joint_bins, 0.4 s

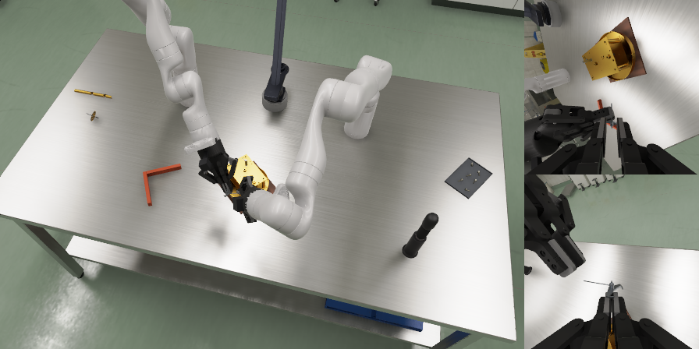R joints 3 30 -31 122 -2 -10 -11, 521 -23 176, 49 50 -72, 31 -87 -39, 1. L joints 13 60 5 42 -41 105 -127, 565 41 215, -50 -50 -71, 70 25 -67, 13. Camera 1139 258 1235, -54 -15 -83, -25 97 -1

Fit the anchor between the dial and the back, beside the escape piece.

128 128 128 128 128 128 128 0 132 125 128 144 128 116 133 39
